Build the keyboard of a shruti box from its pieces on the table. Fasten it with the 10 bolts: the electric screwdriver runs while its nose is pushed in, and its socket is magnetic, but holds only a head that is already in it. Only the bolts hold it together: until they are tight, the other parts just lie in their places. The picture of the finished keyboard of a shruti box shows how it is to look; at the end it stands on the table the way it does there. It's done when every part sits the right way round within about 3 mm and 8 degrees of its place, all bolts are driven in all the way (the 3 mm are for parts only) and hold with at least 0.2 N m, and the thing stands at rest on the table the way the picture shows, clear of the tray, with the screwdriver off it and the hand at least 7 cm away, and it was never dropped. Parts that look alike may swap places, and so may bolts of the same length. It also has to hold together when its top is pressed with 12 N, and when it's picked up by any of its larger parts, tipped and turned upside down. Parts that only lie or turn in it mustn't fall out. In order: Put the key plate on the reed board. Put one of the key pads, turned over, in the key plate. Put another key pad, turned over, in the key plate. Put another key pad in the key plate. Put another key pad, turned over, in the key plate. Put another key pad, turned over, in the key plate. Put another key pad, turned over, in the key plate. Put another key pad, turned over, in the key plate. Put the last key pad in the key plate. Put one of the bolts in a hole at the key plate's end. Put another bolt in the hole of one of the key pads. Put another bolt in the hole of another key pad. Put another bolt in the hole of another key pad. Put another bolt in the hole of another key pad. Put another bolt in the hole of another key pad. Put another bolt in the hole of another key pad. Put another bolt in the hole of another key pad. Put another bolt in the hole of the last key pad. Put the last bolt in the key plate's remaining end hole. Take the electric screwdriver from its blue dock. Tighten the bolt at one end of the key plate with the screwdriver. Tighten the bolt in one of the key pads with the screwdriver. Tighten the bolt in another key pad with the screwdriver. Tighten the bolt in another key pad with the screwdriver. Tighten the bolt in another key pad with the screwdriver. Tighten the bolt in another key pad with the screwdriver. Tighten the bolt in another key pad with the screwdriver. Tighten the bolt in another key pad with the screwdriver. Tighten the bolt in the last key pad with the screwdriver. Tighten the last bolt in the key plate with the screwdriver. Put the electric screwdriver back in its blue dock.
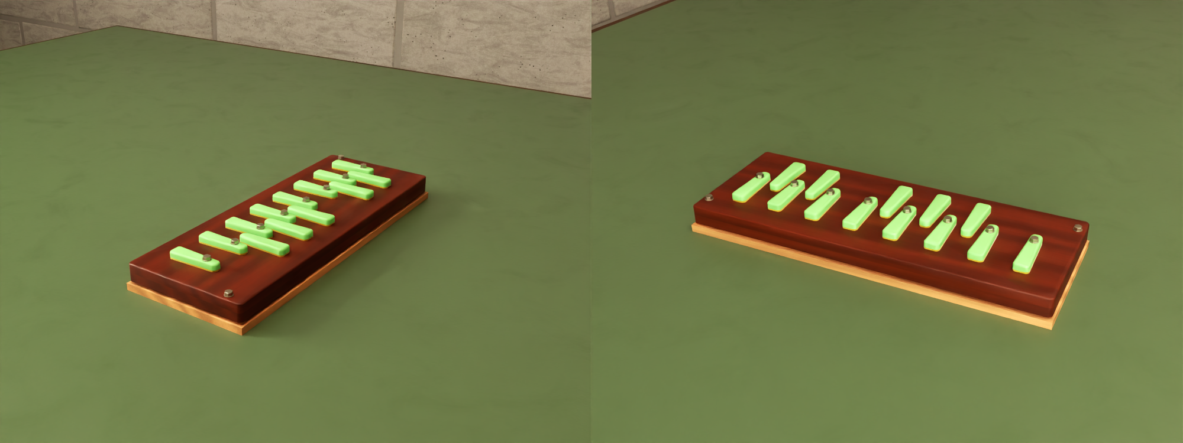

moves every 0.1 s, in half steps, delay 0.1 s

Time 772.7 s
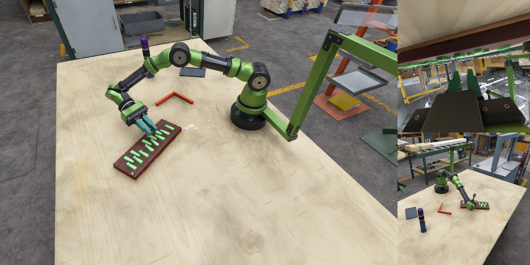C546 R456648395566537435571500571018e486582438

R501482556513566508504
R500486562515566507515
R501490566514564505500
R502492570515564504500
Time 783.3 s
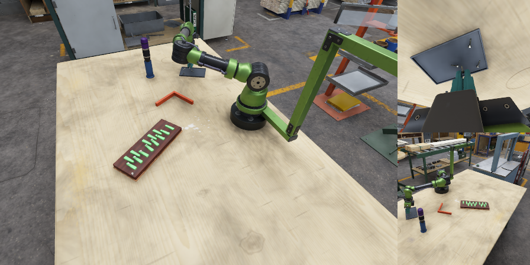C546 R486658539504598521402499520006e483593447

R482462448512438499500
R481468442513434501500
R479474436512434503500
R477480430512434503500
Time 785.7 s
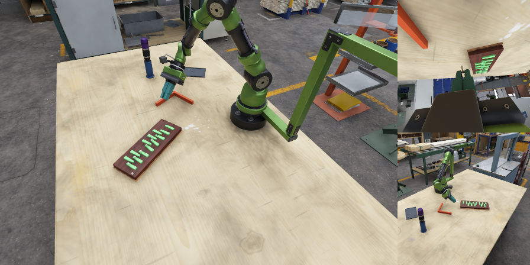C546 R461643436464570438587500450006e515547429

R497508414485432503500
R499510417484434502500
R500510421486434501500e450546492
R499512427486434498500
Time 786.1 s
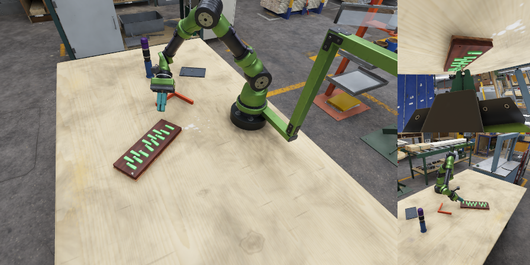C546 R460645417499562421600500498006e506554429

R500514431488434497500
R498518440486436495500
R498520450488442494500
R499520461491452494500
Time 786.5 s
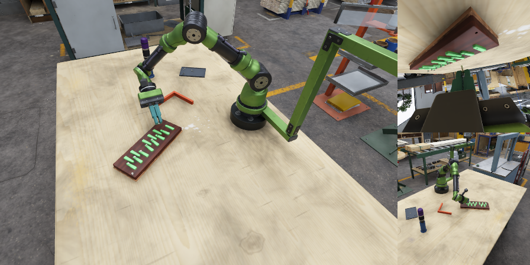C546 R460648403539553425589500545006e495567428

R500518473493464497500
R501514484496478498500
R500508493497488500500
R499504496
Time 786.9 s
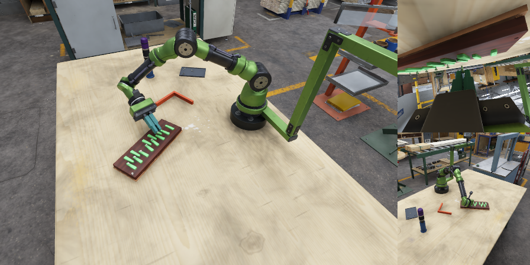C546 R460652396561548436572500569006e488578428

hold
R500500500
hold
hold
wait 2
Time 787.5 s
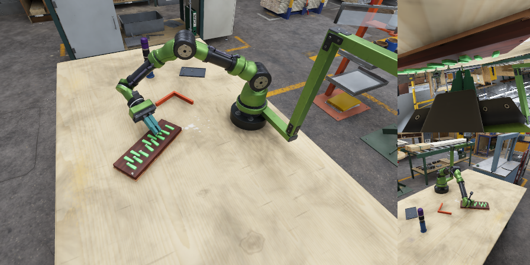C546 R460652396561548437572501570006e488578428

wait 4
R502504499502500499500
R503506500
R503506500500498500500
R500506500
R500506500
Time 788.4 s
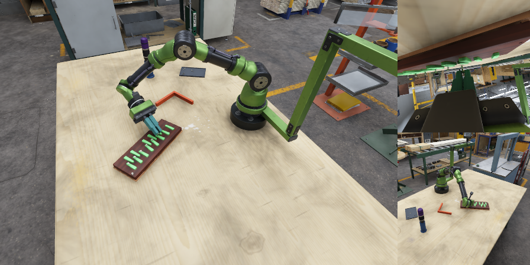C546 R461653396562548438571500570006e487579427

R500504500499500498500
R500502500496500495500
R500502500495500494500
R500500500493500493500
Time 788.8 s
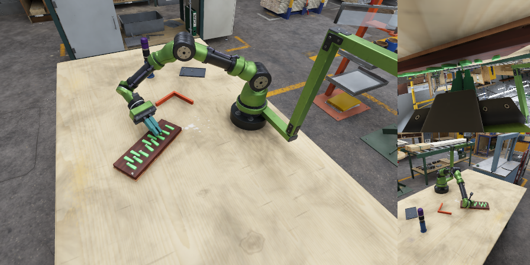C546 R461654396563546437571500571006e487580428

R498500501490500490500
R497500502486500488500
R498500504485500486500
R498498504484500485500
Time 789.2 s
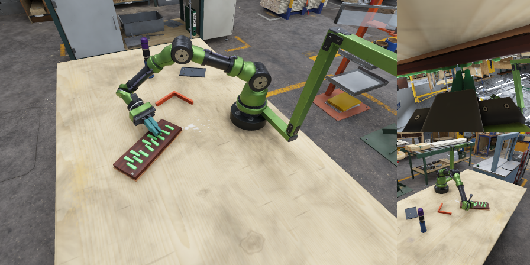C546 R460654396566537434571500571006e484585431

R497498502487500485500
R497500502490500490500
R498500501494500495500
hold
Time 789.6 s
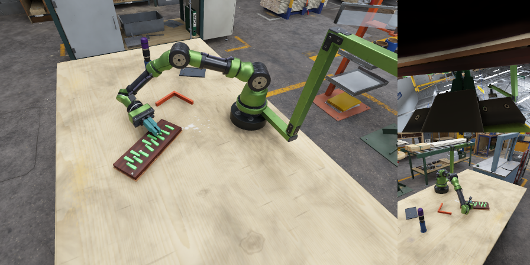C546 R460654397569523431571500571006e482593437

hold
hold
hold
R500500500499500498514e501502522
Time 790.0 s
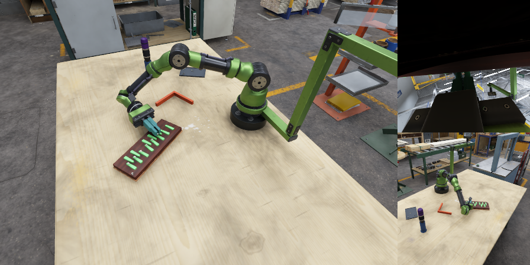C546 R460654397569522431571500571006e482593437

R500500500499500498509
R500500500500502500500
hold
hold
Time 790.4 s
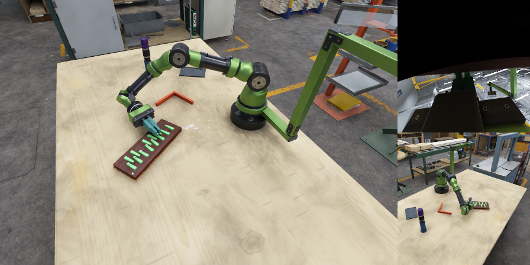C546 R460654397569522431571500570011e482593439

hold
hold
hold
hold
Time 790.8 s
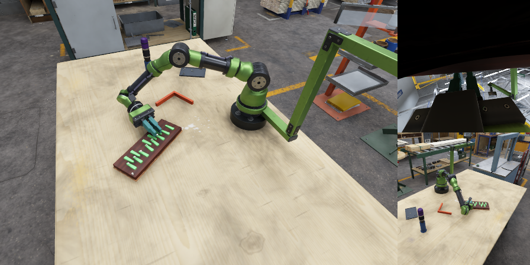C546 R460654397568522430571500570015e482593439

hold
hold
hold
hold
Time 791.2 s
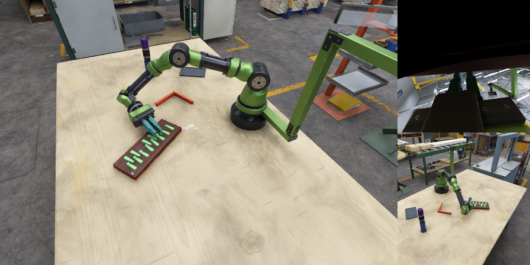C546 R460654397568522430571500570015e482593439

hold
hold
hold
hold
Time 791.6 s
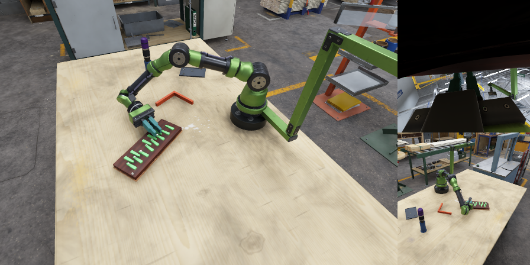C546 R460654397568522430571500570015e482593439

hold
hold
hold
hold
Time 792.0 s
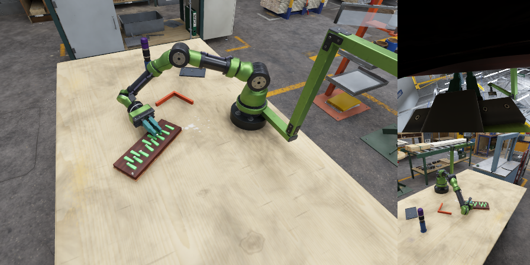C546 R460654397568522430571500570015e482593439

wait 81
R500498500
R498494501500498500503
R500486507502494503500
R499478516505490506500
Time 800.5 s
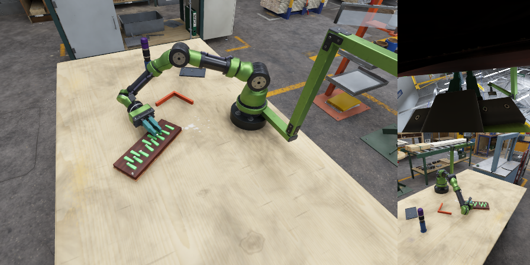C546 R460653397569522431571500571015e482593439

R499468536509480513497
R498464556513468518500
R498466576516460523500
R498472593517456527500
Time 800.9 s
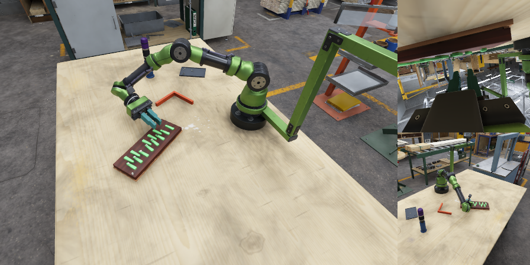C546 R460647404576532443560501580018e483589442

R499480604517456530500
R500488609514456529500
R503494609511456529500
R504498611508458529500
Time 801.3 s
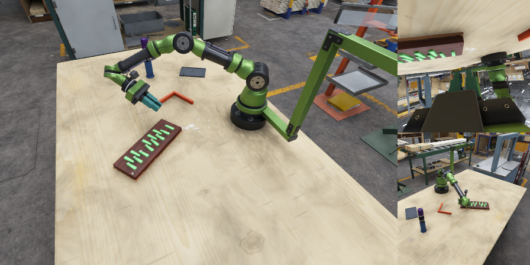C546 R459642425579554473532501595013e486583447

R507500611506460528500
R509502612503462528500
R510506606502464526500
R511508603499464526500
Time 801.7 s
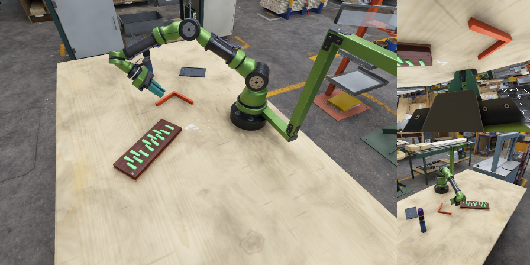C546 R460642449570571497503501600013e492573452

R512508602498464524500
R515508603496464525500
R514510598494466526500e553456528
R516510597493466525500e549456514
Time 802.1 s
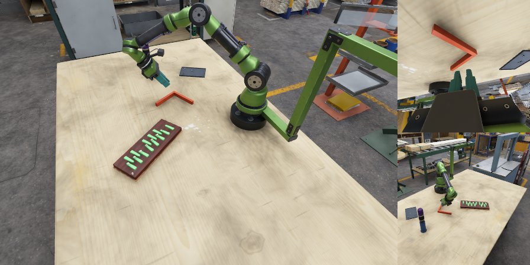C546 R463644471555583512477501597013e502563460

R518510596492464523500e546460502
R519512595490464524500e542464500
R518516593488464524500e538472505
R521518594485464523500e533482511
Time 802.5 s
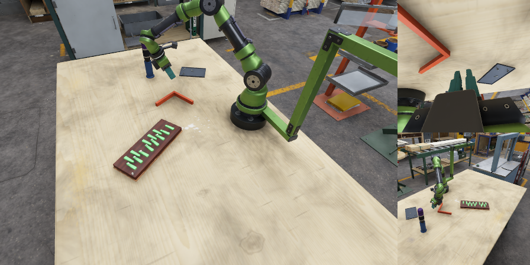C546 R467647493532593518450500587013e514554462

R521522591483462525500e526490518
R519526588482460523500e520498525
R519532578481460521500
R518536569480462520500
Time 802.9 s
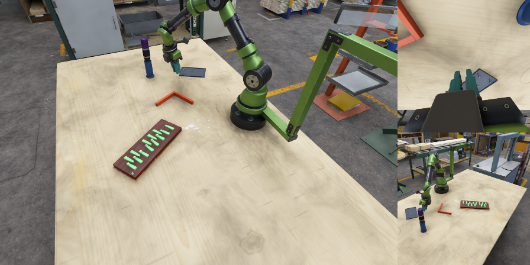C546 R471651510514598513431501572013e517553466

R514534554483470515500
R507532537488476511500
R504524519493484507500e481520508
R501514509495492504500
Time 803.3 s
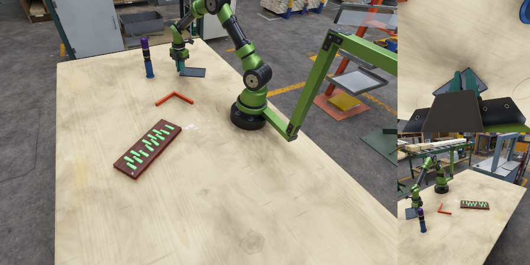C546 R474659522501600502416500555013e516558472

R500506503
hold
hold
hold
hold
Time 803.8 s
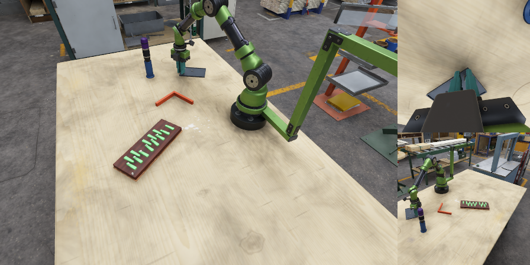C546 R474661523500600500414500552013e514559472

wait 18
R501500502
R506502508
R513504518
R518508529500502500500
R522510534500504500500
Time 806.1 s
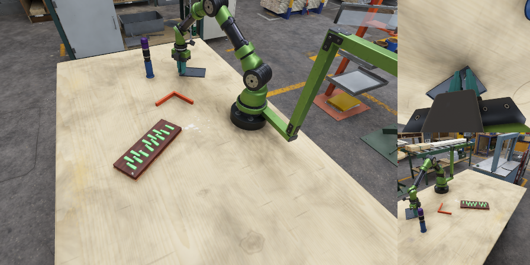C546 R476661526500600500414500552013e514560474

R516512525
R511514515
R505514506
R500512503
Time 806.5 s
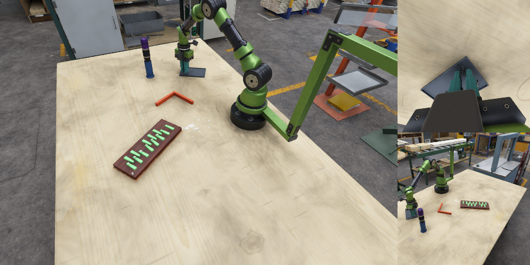C546 R479664530500600500415500553013e513562475

R500508500
R500506500500500500487
hold
hold
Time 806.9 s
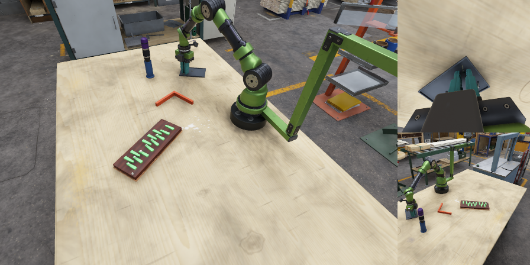C546 R479666531500600500415500553012e512563476

hold
hold
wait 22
R500500500e490502493
R500496500
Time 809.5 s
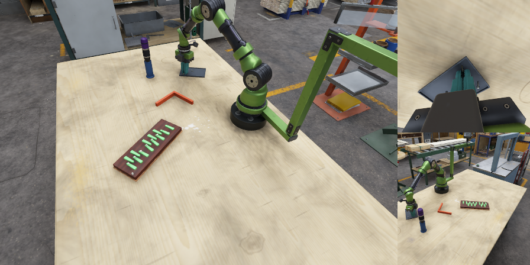C546 R479666531499600500415500553006e512563476

R500486497502502499500e490496483
R499472491503506498500
R495458479506512495500
R493448466509520491500
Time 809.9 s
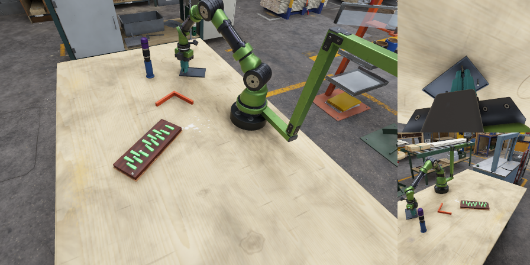C546 R479662529501600501417500556006e510562472

R487446448510526490500
R484450430513530488500
R481458420514532485500
R481466412513534483500
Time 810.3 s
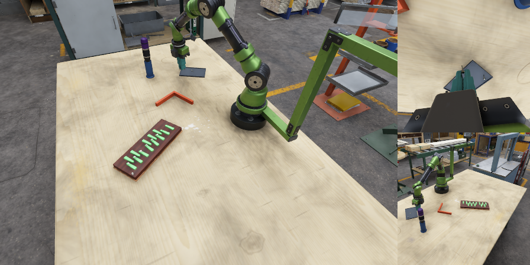C546 R476650515511599510432500573006e509554454

R480474411511534485500
R480480408511532485500
R481484405508532484500
R481488402508532484500
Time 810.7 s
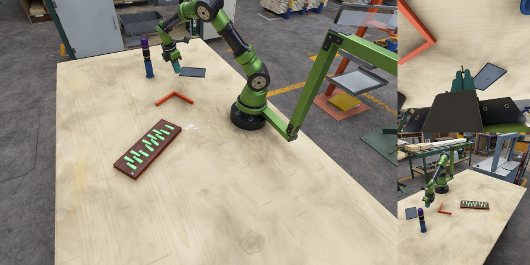C546 R472645498523596514448500586006e507553442

R482492400505530484500
R483496399505530484500
R483498399504530482500
R484498396504530482500
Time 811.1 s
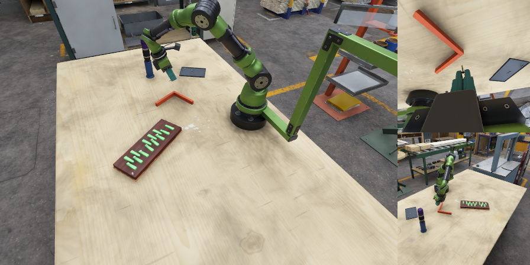C546 R468643476537592512469500595006e505555431

R485500395503530483500
R490500394503530483500
R493502394500530483500
R494504396500530483500
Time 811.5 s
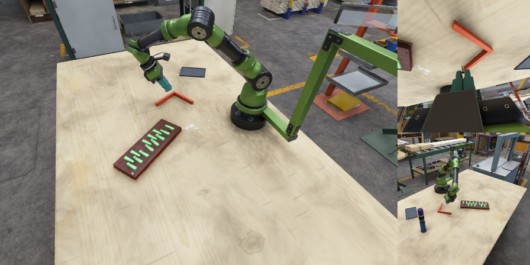C546 R466643454551586505491500600006e501560423

R495508397499530481500
R497508396497530482500
R499510397497532482500e486530473
R501514396496534481500
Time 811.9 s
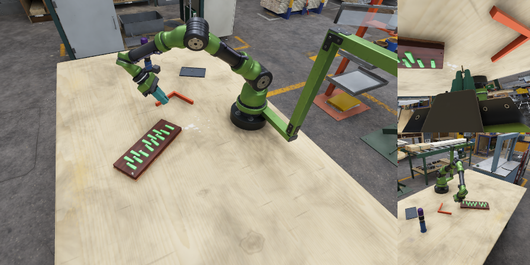C546 R465645432561579492513500599006e498566417

R502518400493536480500
R505522408493538480500
R504526423493534483500
R503528439492528486500
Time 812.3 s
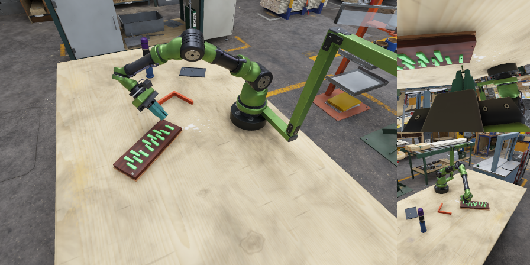C546 R465649411567568472539500592006e494572413

R502522462493520490500
R502516479496512495500
R500508490499506498500
hold
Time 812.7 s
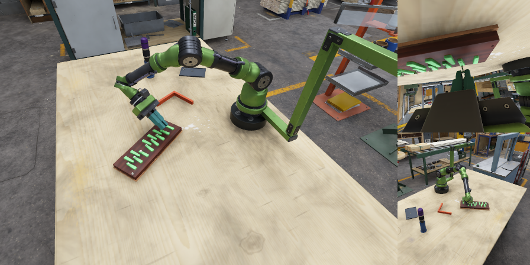C546 R466653404567563461550501586006e492577411

hold
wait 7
R498502501
R498504501
R500506500502502499500
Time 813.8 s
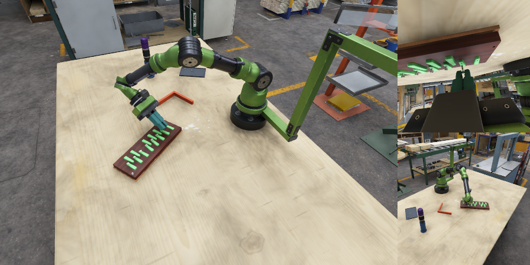C546 R466653404567563461550501587006e492577411

R500506500
R500504500499500498500
R500502500498500497500
R500502500496500495500
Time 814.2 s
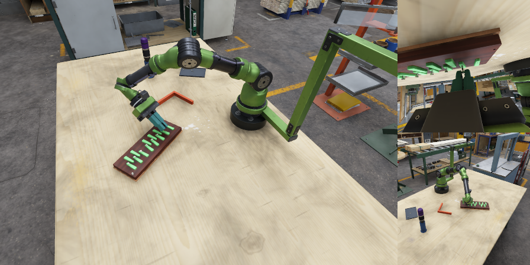C546 R466654404568562460551500586006e492578411

R500502500495500494500
R500502500493500487500
R498502501491500484500
R497502502490500483500
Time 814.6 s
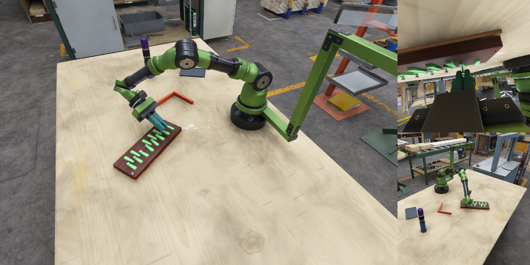C546 R465654404572555457551500586006e489580414

R497502502489500481500
R498502504489500481500
R497500502489500481500
R497500502490500483500
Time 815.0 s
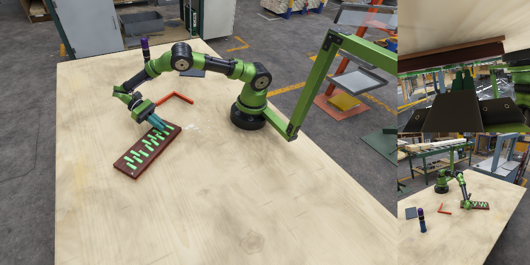C546 R465654404579539453551500586006e484589425

R497500502492500486500
hold
hold
hold
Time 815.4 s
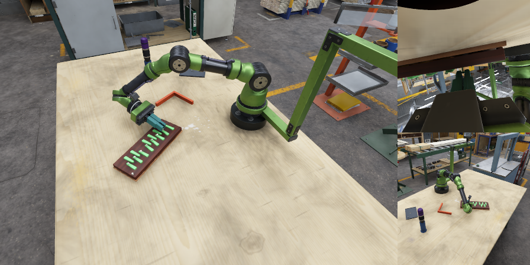C546 R464654405582532452551500586006e482592430

hold
Re499500530
hold
R497498500
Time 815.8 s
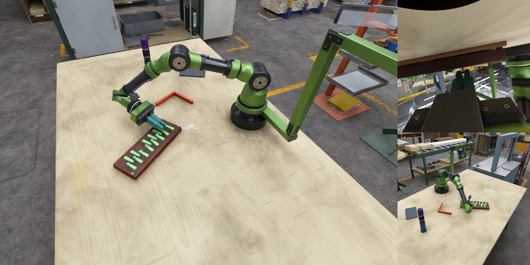C546 R464654405582532452551500586006e482592432

R499500498500500500500
hold
hold
hold
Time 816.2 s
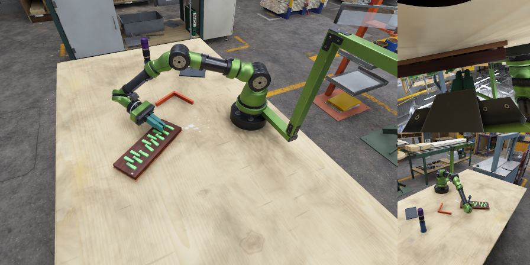C546 R464654404582532452551500586006e482592433

hold
R500500500500500500514
R500500500500500500509
hold
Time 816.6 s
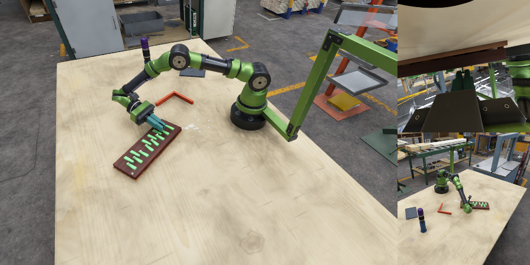C546 R464654404582532452551500586006e482592433

hold
hold
hold
hold
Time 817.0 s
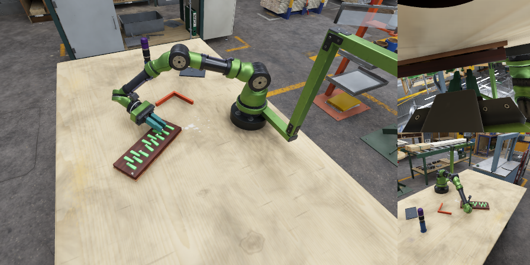C546 R464654404582532452551500586015e482592433

hold
hold
hold
hold
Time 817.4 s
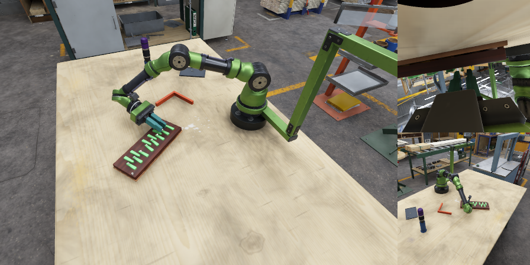C546 R464654404582532452551500586015e482592433

hold
hold
hold
hold
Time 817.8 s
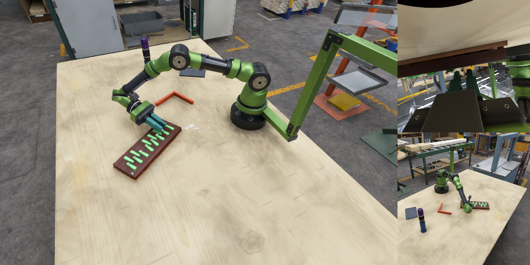C546 R464654404582532452551500586015e482592433

hold
hold
hold
hold
